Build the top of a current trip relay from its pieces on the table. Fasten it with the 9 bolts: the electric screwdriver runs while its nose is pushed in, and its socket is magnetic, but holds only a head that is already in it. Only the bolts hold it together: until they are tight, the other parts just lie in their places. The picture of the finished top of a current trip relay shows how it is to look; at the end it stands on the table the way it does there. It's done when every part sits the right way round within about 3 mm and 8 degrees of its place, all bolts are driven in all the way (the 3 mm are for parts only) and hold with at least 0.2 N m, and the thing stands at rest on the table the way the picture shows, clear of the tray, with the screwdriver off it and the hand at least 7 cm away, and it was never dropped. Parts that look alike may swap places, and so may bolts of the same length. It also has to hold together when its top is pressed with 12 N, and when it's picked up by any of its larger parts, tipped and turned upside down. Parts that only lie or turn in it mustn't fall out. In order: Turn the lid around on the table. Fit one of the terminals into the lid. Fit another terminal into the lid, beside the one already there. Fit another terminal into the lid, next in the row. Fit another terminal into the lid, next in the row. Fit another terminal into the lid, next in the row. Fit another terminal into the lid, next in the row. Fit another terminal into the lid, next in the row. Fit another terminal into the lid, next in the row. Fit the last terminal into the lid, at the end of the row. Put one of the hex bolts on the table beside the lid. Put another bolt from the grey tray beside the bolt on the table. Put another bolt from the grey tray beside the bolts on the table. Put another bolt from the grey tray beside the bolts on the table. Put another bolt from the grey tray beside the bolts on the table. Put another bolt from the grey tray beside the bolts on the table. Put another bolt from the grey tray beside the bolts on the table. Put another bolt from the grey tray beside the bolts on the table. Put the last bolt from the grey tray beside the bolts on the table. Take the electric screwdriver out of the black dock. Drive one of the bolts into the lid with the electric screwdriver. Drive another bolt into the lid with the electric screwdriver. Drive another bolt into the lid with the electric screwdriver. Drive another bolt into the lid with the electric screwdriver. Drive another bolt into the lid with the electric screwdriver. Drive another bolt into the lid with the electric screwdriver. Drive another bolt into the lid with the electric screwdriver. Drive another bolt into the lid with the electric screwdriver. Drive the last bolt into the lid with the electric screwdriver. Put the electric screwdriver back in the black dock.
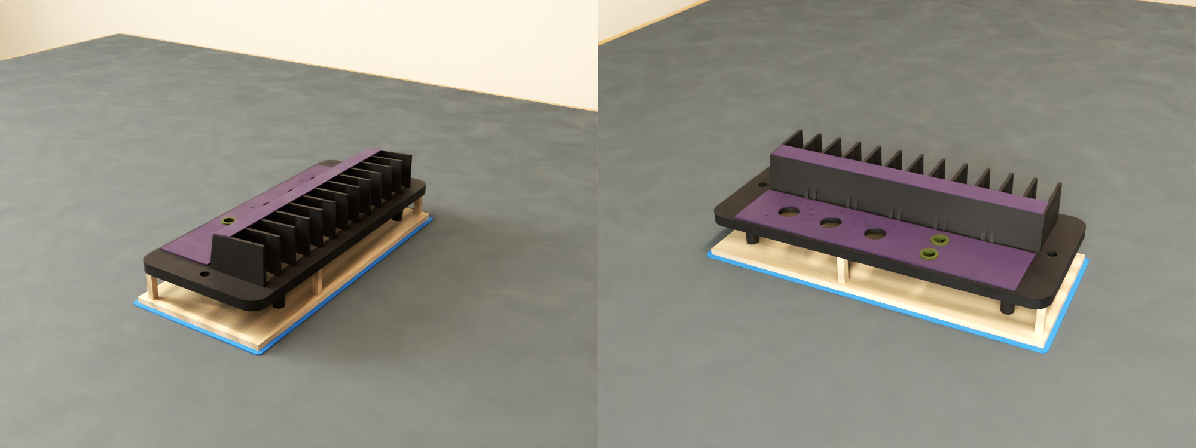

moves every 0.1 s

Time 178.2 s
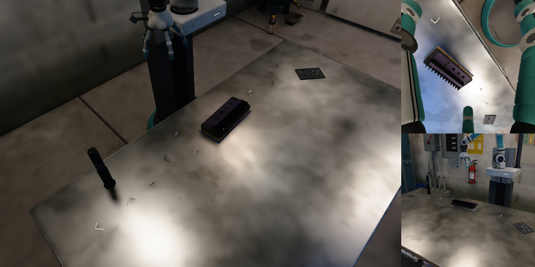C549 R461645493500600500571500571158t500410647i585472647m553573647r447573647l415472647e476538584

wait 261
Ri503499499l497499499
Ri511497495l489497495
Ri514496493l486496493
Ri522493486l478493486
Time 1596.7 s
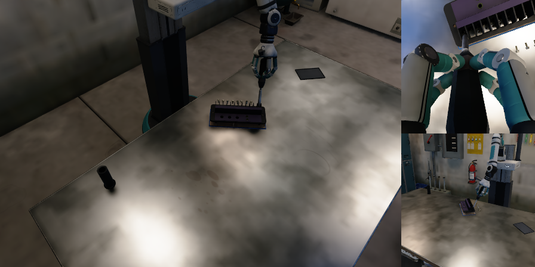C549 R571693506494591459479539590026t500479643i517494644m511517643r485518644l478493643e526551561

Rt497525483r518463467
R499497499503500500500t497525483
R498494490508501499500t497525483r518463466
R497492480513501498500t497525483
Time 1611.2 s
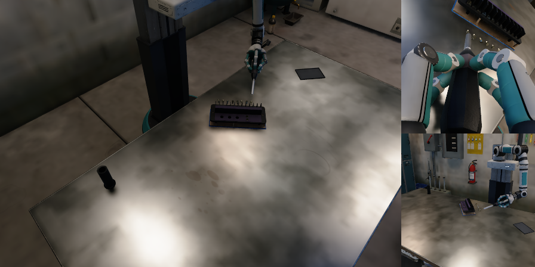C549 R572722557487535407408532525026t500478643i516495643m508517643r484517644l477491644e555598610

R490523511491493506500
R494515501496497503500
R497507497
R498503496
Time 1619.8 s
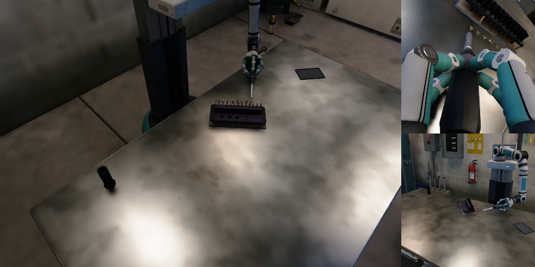C549 R570729556490530405406530519026t500479643i516495643m508517643r484517644l477491644e555612612

R498488487504500499500t499524484
R498488485505500499500t499524484l537516469
R497491487t499524484
R497495489t499524484
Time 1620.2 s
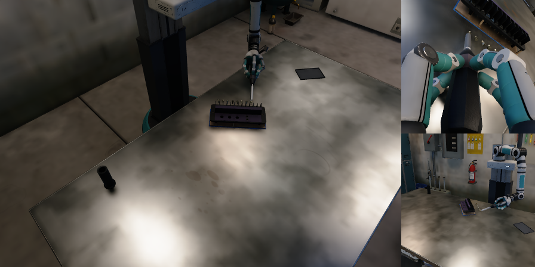C549 R570726551490535407407529521026t500478643i517494643m509517643r484517644l477491644e555604607

R497498490t499524483l537516468
R497499490t499524483
R497499490t499524484
R497498489t499524484l537516469
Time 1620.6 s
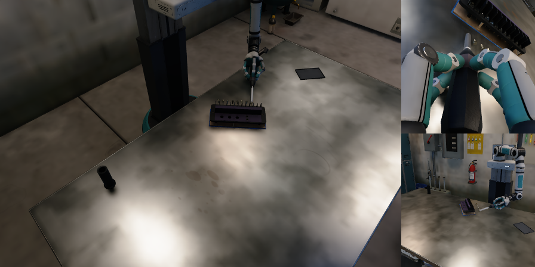C549 R569726547490534407407529521026t500478643i517494643m509517643r484517644l477491644e556604604

R498498488t499524483
R498499489t499524483
R497500490t499524484
R497499490t499524484
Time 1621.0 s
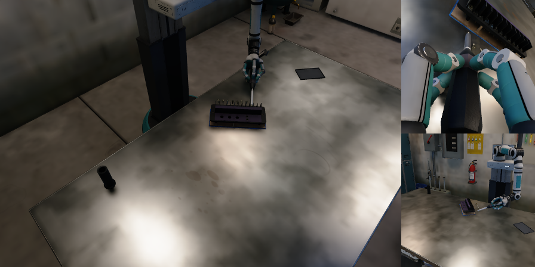C549 R569726541490534407407529521026t500478643i517494643m509517643r484517644l477491644e556604600

R497499490t499524484
R497498490t499524483
R497498491t499524483m486470475
R498497494t499524483
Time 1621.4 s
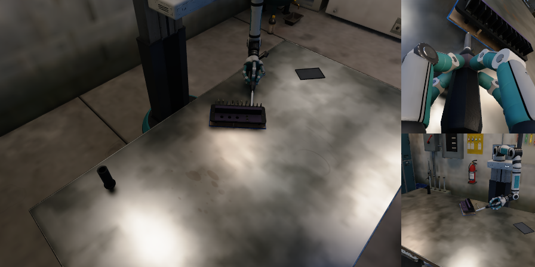C549 R568726537490534407407529521026t500478643i517494643m509517643r484517644l477491644e556604596

R498498497t499524483
Rt499524483
R499495502502500499500t499524483
R499490503506500499500t499524483
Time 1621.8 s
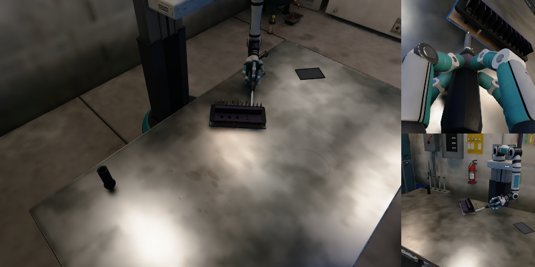C549 R568725537490537407407529521026t500479643i517494643m509517643r484517644l477491644e556603595

R499483502511500498500t499524483i471512478
R498478500515500498500t499524484
R499478500515500497500t499524484
R499482499513500498500t499524483
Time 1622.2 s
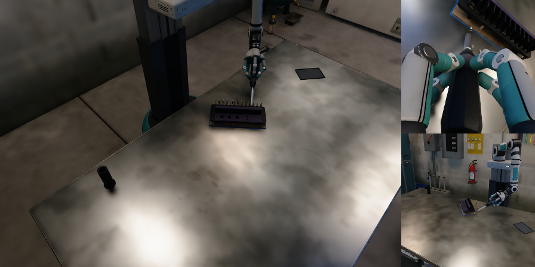C549 R568718538492555417407527527026t500478643i517495644m509517643r484517644l477491644e553585592

R499490499t499524483
R500495500502501500500t499524484
Rt499524484
Rt499524484
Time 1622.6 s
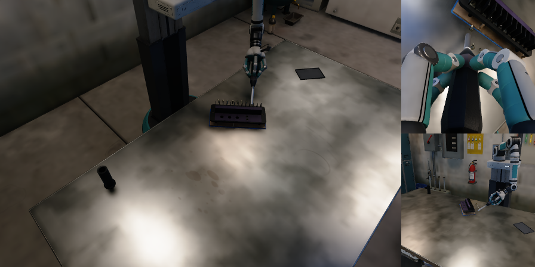C549 R568716538491558419408526528026t500478643i517495644m509517643r484517644l477491644e552580590

Rt499524484
Rt499524484
Rt499524484
Rt499524484
Rt499524483
Rt499524483
Rt499524484
Rt499524484
Rt499524484
Rt499524483
Rt499524483
Rt499524484
Rt499524484
Rt499524484
Rt499524484
Rt499524483
Rt499524483
Rt499524484
Rt499524484
Rt499524483
Rt499524483
Rt499524483
Rt499524483
Rt499524483
Rt499524483
Rt499524483
Rt499524483
Rt499524483
Rt499524483
Rt499524483
Rt499524483
Rt499524483
Rt499524483
Rt499524483
Rt499524483
Rt499524483
Rt499524484r520466469
Rt499524484
R498498500t499524483i472512478l538515468
R496498498500498500500t499524483
R493498496500496500500t499524483
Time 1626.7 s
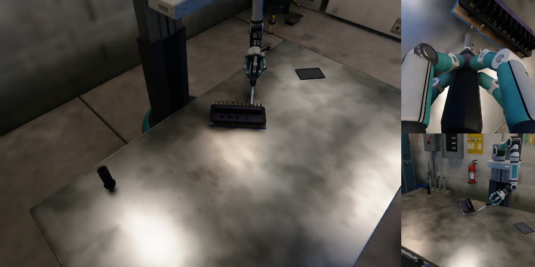C549 R568716537492558419407526527026t500478643i517495644m509517643r484517644l477491644e552580590

R491497493499495500500t499524483
R490497491499495500500t498524484
R492498492499496500500t498524483
R495499494t498524483
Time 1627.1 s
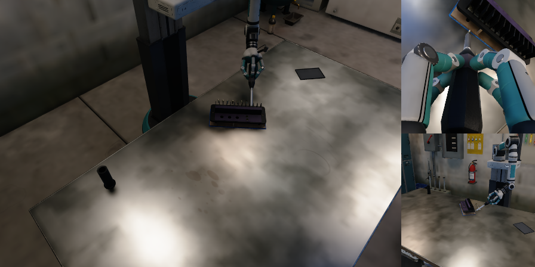C549 R565716534498557418406526521026t500478643i517495644m509517643r484517644l477491644e551579587

R498499496t498524483r519466468
R498499497t498524483
R498498498t498524484
Rt498524484l537516469
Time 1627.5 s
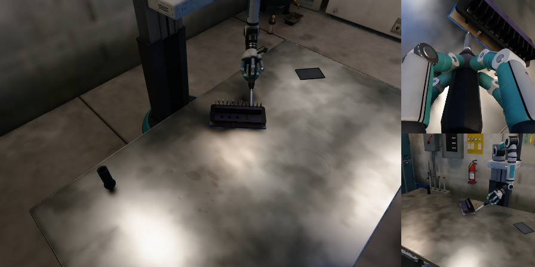C549 R565716532498557418406526520026t500478643i517495644m509517643r484517644l477491644e551580586

R499498500t498524484
Rt498524484
Rt498524484
Rt498524484m487470476
R499499500t498524484
R499500500t498524484l538516468
R499500499t498524484
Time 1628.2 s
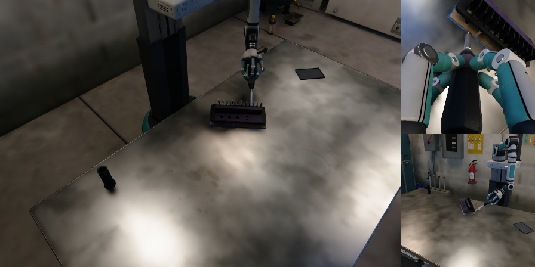C549 R565716532498557418406526520026t500478643i517495644m509517643r484517644l477491644e551580586

R499500499t498524484
R499500498t498524484
Rt498524484r519466469l537515469
R499500498t498524484
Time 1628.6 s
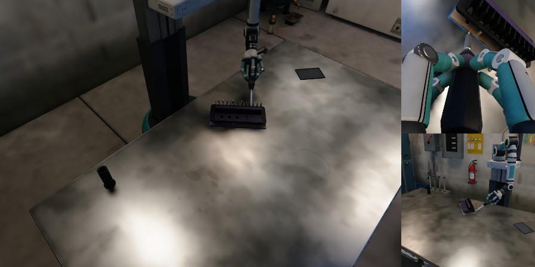C549 R565717532498557418405526520026t500478643i517495644m509517643r484517644l477491644e551580585

Rt498524484i472511479
Rt498524484
Rt498524483l538516468
Rt498524483
Rt498524484i472512479
Rt498524484l537515469
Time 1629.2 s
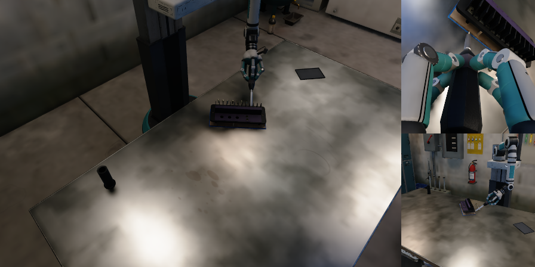C549 R565717532498557418405526520026t500478643i517494644m509517643r484517644l477491644e551581585

Rt498524484
Rt498524484
R498499497t498524483l538516468
Rt498524483
Rt498524484l537515469
Rt498524484m486471476
Rt498524484
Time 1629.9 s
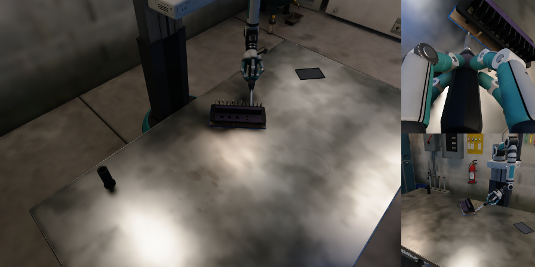C549 R565717531498557418405526520026t500478643i517494644m509517643r484517644l477491644e551581585

Rt498524484
Rt498524484
Rt498524483
Rt498524483
Rt498524483
Rt498524483
R499500499t498524483
Rt498524483
Rt498524484
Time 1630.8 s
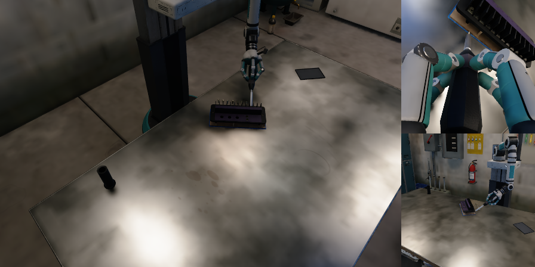C549 R565717532498557418405526520026t500478643i517494644m509517643r484517644l477491644e551581585

R498500499t498524484
R499501500t498524483
Rt498524483
R499501499t498524483l538515468
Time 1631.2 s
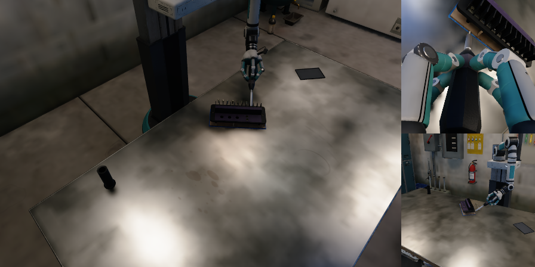C549 R565718532498557418406526520026t500478643i517494644m509517643r484517644l477491644e552581585

R498501498t498524483
Rt498524483
R498502499499500500500t498524484l537515469
R497504499497500500500t498524484
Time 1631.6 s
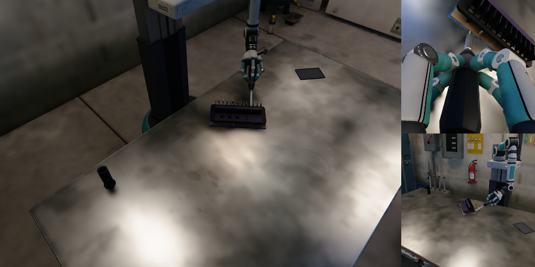C549 R565718532498556417405526520026t500478643i517494644m509517643r484517644l477491644e552582586

R497506500496500500500t498524483
R498506500495500500500t498524483
R499504498t498524483
R498501496t498524483
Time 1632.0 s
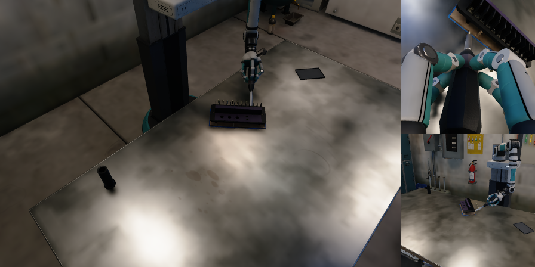C549 R565720533498551414405527518026t500478643i517494644m509517643r484517644l477491644e553587588

R498498495t498524484
R498497495t498524484
R498497495t498524483
R498497495t498524483m487471477l537515470
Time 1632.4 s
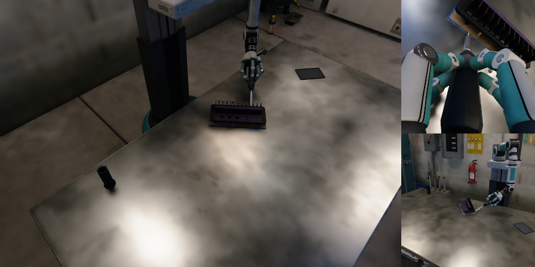C549 R565719532498552414405527519026t500478643i517494644m509517643r484517644l477491644e553586587

R498497495t498524484
R498497495t498525483r518466470
R498497496t498525484r518466471l536515471
R499497496t498525483
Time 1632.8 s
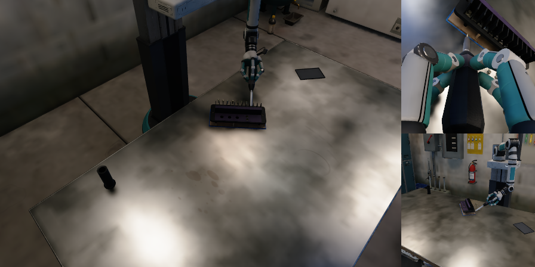C549 R565718531498552415405527519026t500478643i517494644m509516643r484516644l477491644e553584586

R499497496t498525483
R498498496t498525483i471512478
R498499498t498525483
R499500500t498525483
